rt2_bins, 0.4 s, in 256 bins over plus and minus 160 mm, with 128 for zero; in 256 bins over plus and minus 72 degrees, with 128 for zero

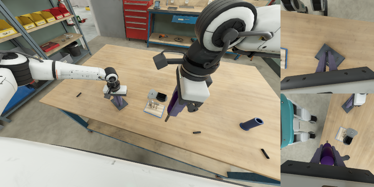R 340 -79 268, 0 1 -100, 100 -1 0, 37. L 471 217 15, 0 0 -100, -14 99 0, 10. Base. Head 10 51. Camera 144 13 576, 61 11 -78, 17 -98 0

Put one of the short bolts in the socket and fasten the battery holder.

0 128 128 128 128 128 128 255 128 128 128 128 128 128 255 128 128 128 128 128
